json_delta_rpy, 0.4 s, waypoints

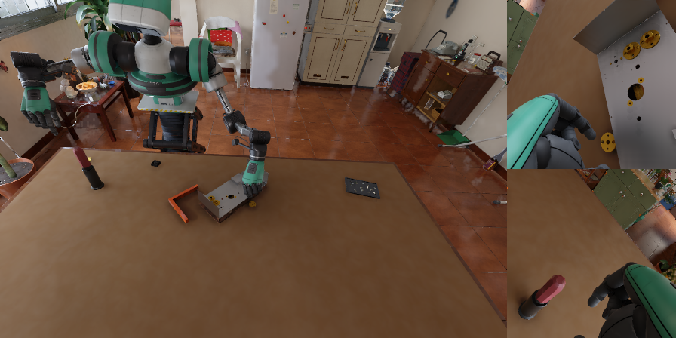R 446 -259 1019, 0 0 -100, 93 37 0, 23, tips 15 21 124, 15 74 125, 7 44 74, -10 40 66, -21 39 59. L 532 456 826, -2 23 -97, -90 42 12, 19, tips 15 -23 125, 15 -71 125, 6 -44 74, -10 -40 66, -21 -39 59. Base. Camera 1151 408 1515, -74 5 -68, 0 100 7

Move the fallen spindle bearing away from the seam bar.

{"right": {"position": {"x": 0.1, "y": 0.0, "z": -0.1}, "grip": 0.23, "thumb": {"thumb_x": 0.1, "thumb_y": -0.1, "thumb_z": 0.0}, "index": {"index_x": -0.6, "index_y": -0.7, "index_z": 0.1}, "middle": {"middle_x": 0.0, "middle_y": 0.0, "middle_z": 0.1}, "ring": {"ring_x": 0.0, "ring_y": 0.1, "ring_z": 0.0}, "little": {"little_x": 0.1, "little_y": -0.1, "little_z": 0.5}}, "left": {"position": {"x": 19.9, "y": 1.8, "z": -11.7}, "rotation": {"roll": -14.1, "pitch": -2.1, "yaw": -20.3}, "grip": 0.24, "thumb": {"thumb_x": 0.0, "thumb_y": 2.0, "thumb_z": 0.0}, "index": {"index_x": 0.0, "index_y": -2.2, "index_z": 0.0}, "middle": {"middle_x": -0.1, "middle_y": 0.1, "middle_z": -0.1}, "ring": {"ring_x": 0.0, "ring_y": 0.0, "ring_z": 0.1}, "little": {"little_x": 0.1, "little_y": 0.0, "little_z": 0.1}}, "base": {"forward": 0.0, "left": -0.1, "turn_left": 0.0}}
